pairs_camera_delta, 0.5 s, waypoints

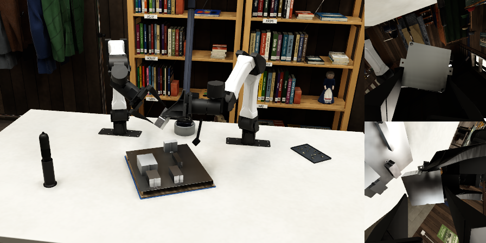R -91 -30 1443, 78 62 -10, 62 -78 2, 75. L -57 -19 1440, -99 -7 8, -7 -9 -99, 74. Camera 791, 2 -92 -40

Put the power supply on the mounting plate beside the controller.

R: position x=+22 y=+20 z=-3 rotation rx=-0.1 ry=-0.4 rz=-3.7 | L: position x=+0 y=+0 z=+0 grip=-6
